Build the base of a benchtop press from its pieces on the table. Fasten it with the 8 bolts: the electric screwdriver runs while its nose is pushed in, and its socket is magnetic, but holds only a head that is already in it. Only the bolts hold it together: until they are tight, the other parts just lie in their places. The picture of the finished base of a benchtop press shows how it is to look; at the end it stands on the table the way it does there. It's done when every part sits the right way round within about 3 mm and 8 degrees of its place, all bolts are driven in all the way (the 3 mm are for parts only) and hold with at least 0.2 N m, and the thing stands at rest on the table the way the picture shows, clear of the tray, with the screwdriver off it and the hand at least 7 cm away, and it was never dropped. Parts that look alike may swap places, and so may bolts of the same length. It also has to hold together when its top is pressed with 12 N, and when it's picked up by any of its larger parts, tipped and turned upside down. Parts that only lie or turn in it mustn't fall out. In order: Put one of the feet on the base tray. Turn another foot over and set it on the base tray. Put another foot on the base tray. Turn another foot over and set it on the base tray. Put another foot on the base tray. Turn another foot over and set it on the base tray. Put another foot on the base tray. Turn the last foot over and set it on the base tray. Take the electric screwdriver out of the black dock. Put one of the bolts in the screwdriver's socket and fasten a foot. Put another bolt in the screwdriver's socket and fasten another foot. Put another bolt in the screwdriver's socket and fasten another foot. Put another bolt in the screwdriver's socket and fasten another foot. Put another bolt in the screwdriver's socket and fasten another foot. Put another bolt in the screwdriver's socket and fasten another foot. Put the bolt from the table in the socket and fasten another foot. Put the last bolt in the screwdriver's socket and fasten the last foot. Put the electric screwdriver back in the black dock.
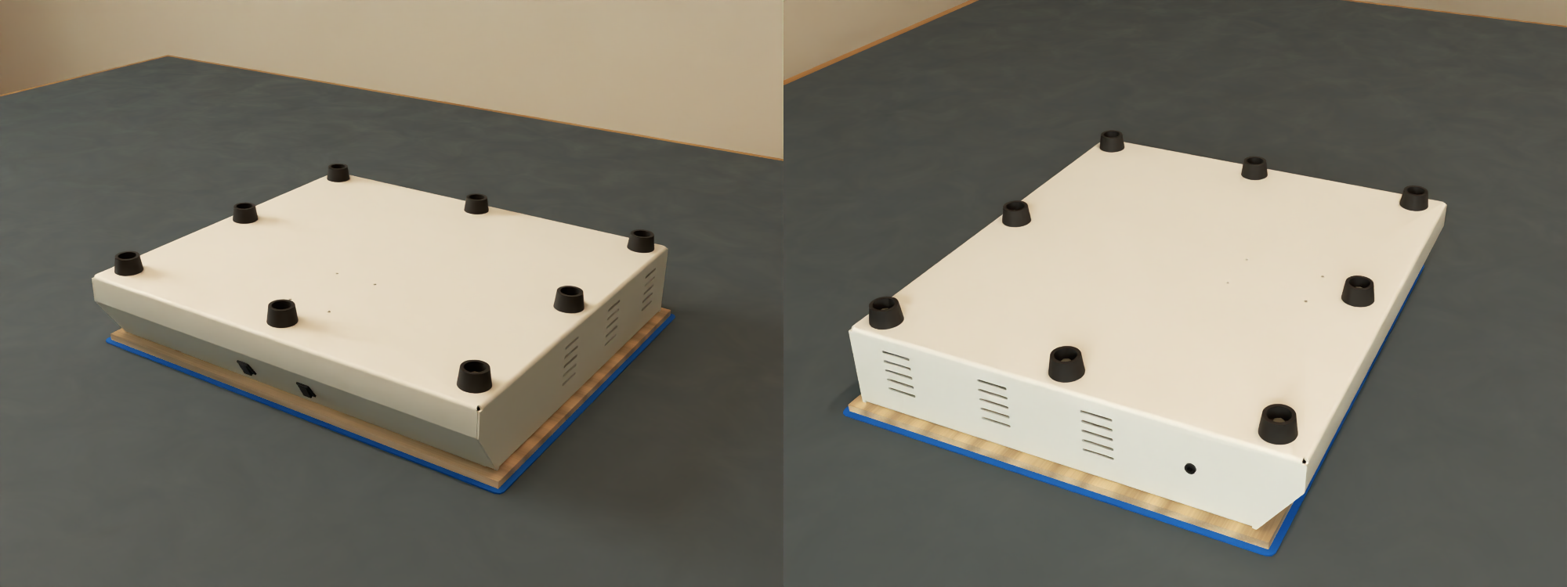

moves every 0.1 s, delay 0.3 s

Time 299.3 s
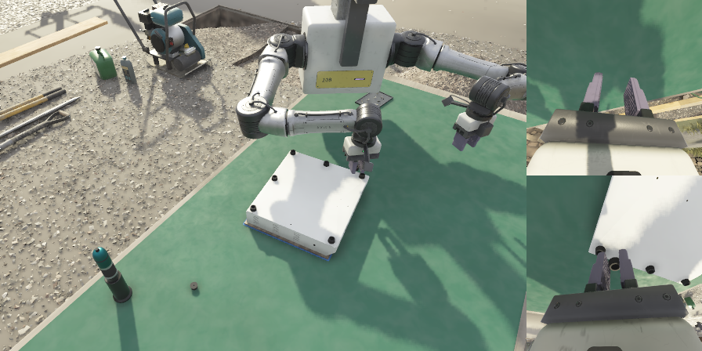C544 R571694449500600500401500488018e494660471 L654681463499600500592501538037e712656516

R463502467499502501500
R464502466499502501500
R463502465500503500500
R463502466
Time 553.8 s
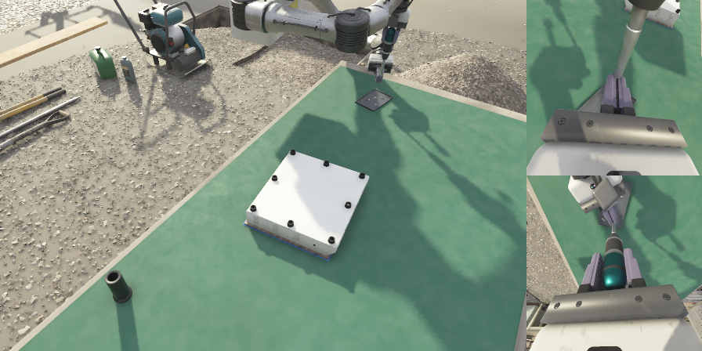C544 R618651581500600500590500457031e567615518 L619692582482534408402500519001e597686700

R501498500500519500500
R501501500500519501500
R500499500500519500500
R500499500500519500500
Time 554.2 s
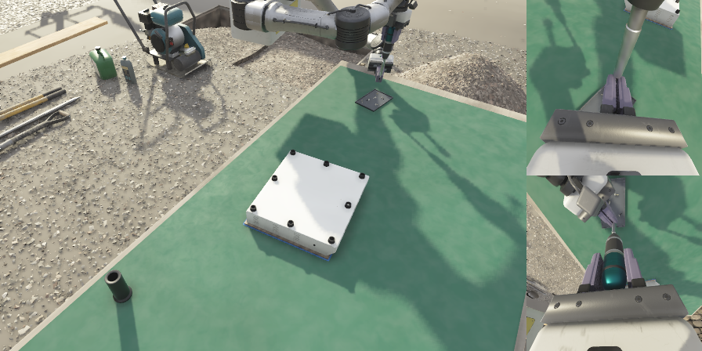C544 R619651581500600500574500433031e567613519 L619692582482534408402500519002e598686700

R500499500500516500500
R500499500500505500500
R500499500500494500500
hold
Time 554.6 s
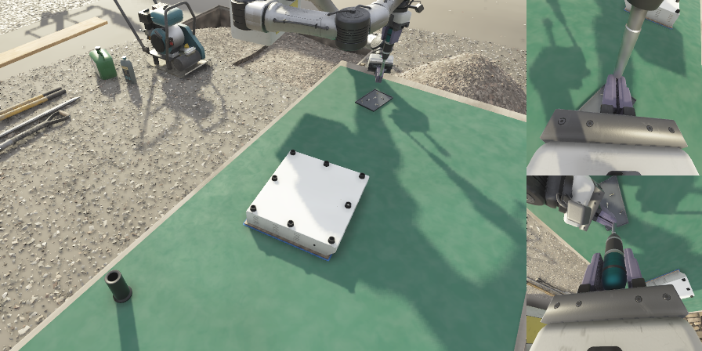C544 R619651581499600500552500415031e567613519 L619692582482533408402500519002e598686700

hold
R500499500500499500500
hold
hold
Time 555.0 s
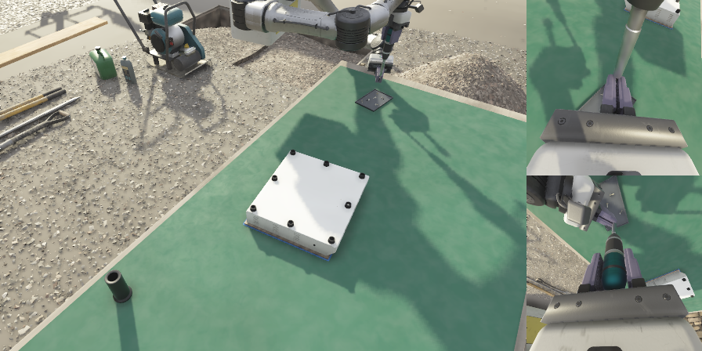C544 R619651581500600500554500416031e567613519 L619692582482534408402500519002e598686700

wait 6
R500500500500501500500
R500500500500504500500
R501501501500504500500
R501501501500499500500
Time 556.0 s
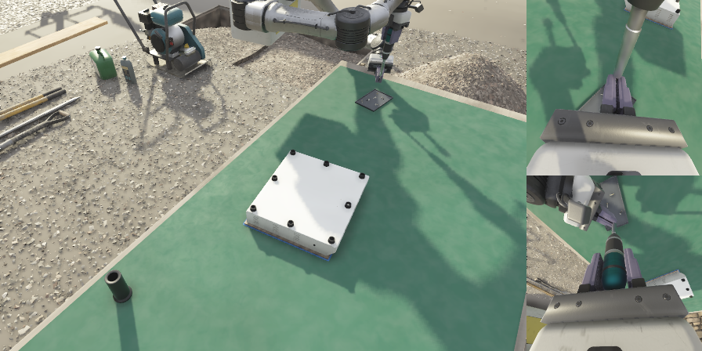C544 R619651581500600500555500417031e567613519 L619692582482534408402500519002e598686700

R500501500500495500500
R500501500501499500500
R500501500500503500500 L500499499500500500515
R500500500500503500500 L501499499500500500512
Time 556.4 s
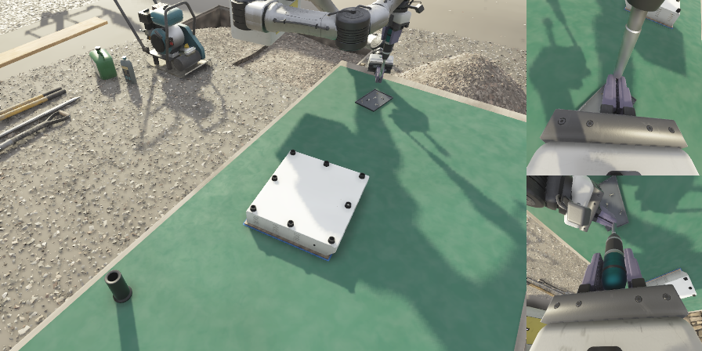C544 R619651581499600500554500416031e567613519 L619692582482534408402500519002e598686700

hold
hold
L499500500
hold
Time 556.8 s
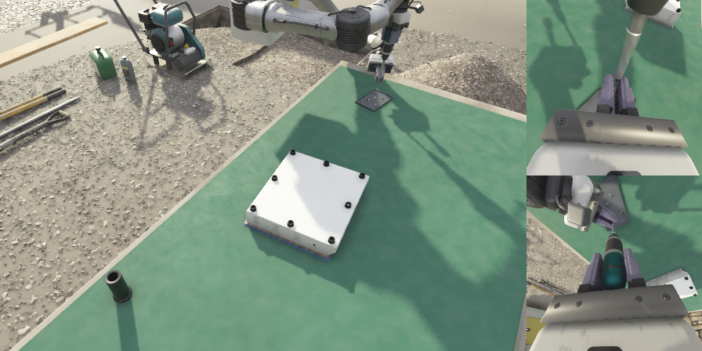C544 R619651581499600500552500415031e567613519 L619692582482534408402500519012e598686700

R500498500
R500495500 L501500500500500500507
R500491500
R501487500 L500500500
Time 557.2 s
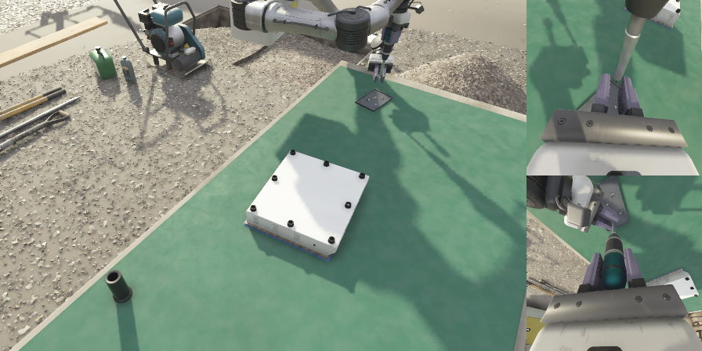C544 R619651581499600500552500415031e567614519 L619692582482534408402500519017e598686700

R501486500
R500487500
R500490500
R500494500
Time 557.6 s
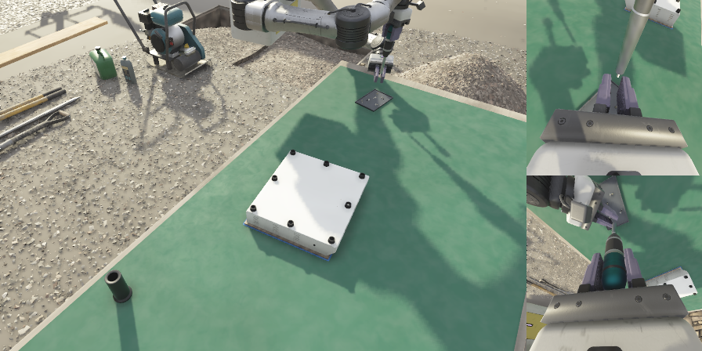C544 R619647581499600500552500415031e567612519 L619692582482534408402500519014e598686700

R500496500
hold
hold
hold
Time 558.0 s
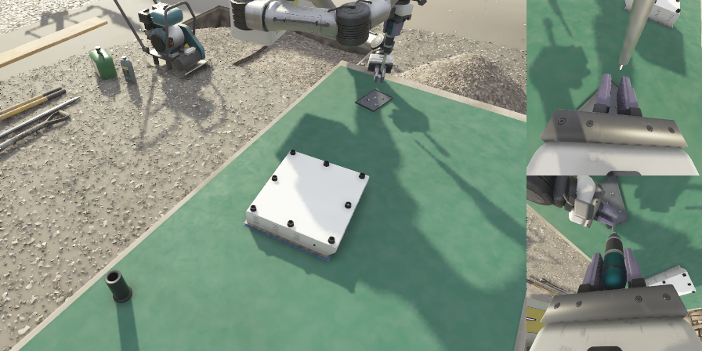C544 R619644581499600500552500415031e567610519 L619692582482534408402500519014e598686700

hold
hold
hold
hold
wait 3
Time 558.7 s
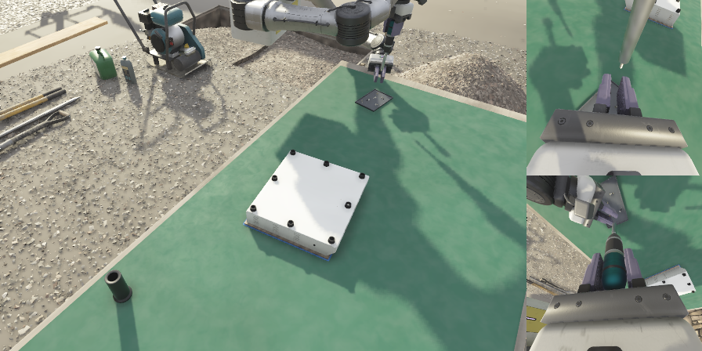C544 R619644581499600500552500415031e567610519 L619692582482534408402500519014e598686700

hold
hold
hold
hold
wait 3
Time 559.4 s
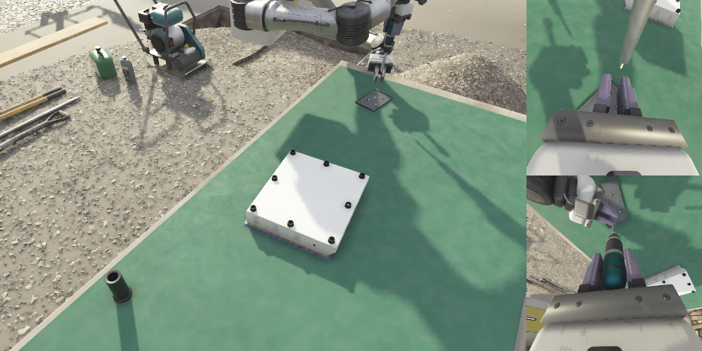C544 R619644581499600500552500415031e567610519 L619692582482534408402500519014e598686700

hold
hold
hold
hold
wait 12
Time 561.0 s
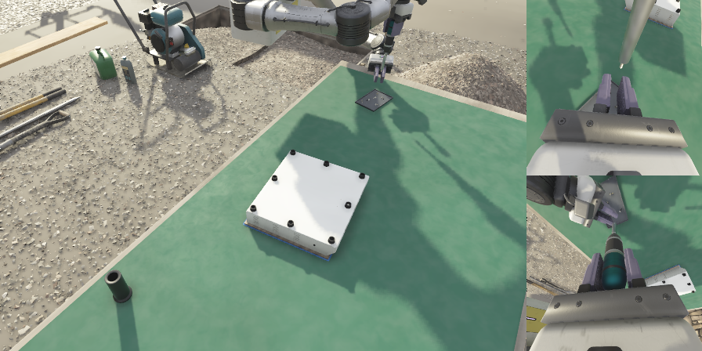C544 R619644581499600500552500415031e567610519 L619692582482534408402500519014e598686700

hold
hold
hold
hold
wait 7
